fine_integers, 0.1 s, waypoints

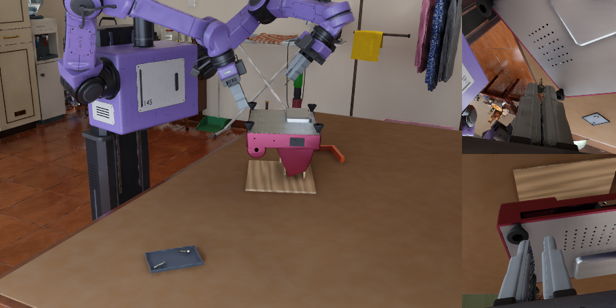R 442 18 253, 27 30 -91, -67 74 5, 14. L 495 177 321, -43 -43 -79, 90 -25 -35, 6. Base. Camera 1325 -1069 587, -61 72 -33, 76 65 1
44170,1804,25340,-9738,25832,2716,1357,49473,17678,32105,22359,18866,-9852,636,0,0,0

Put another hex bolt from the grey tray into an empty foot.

46848,-6351,21312,-9561,27355,2165,3757,52547,16577,30922,19062,24354,-8117,0,5,-1,5
